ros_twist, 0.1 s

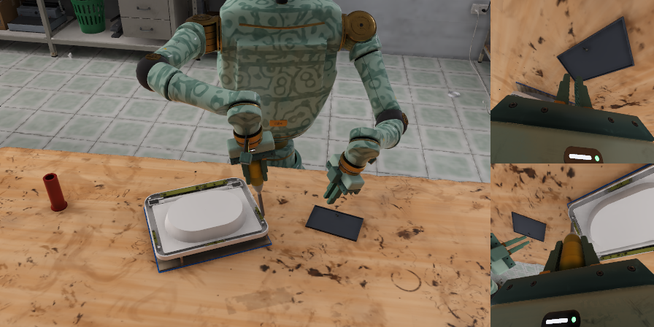R 549 -103 204, -4 15 -99, 8 -98 -16, 33. L 499 110 82, -10 -30 -95, 94 29 -19, 11. Base. Camera 1461 -178 937, -80 4 -60, 5 100 0

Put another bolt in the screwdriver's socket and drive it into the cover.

right_twist: {linear: {x: 0.000, y: 0.000, z: 0.000}, angular: {x: 0.00, y: 0.00, z: 0.00}}
right_gripper: {position: 0.000}
left_twist: {linear: {x: -0.014, y: 0.026, z: -0.014}, angular: {x: 0.08, y: -0.38, z: -1.05}}
left_gripper: {position: 0.011}
cmd_vel: {linear: {x: 0.000, y: 0.000}, angular: {z: 0.00}}
